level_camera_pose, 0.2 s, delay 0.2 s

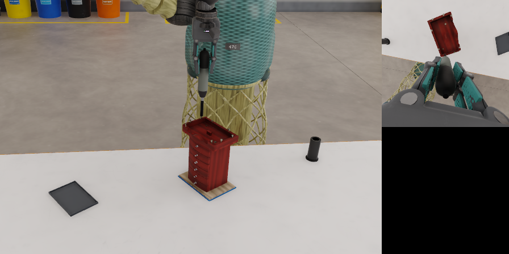R 54 458 1226, 0 100 -1, -100 0 -4, 30. Base. Camera 854, 1 49 87, 100 -3 0
R514615557500600499400500496030 B500500500

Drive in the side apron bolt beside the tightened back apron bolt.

R514615557500600499400500496000
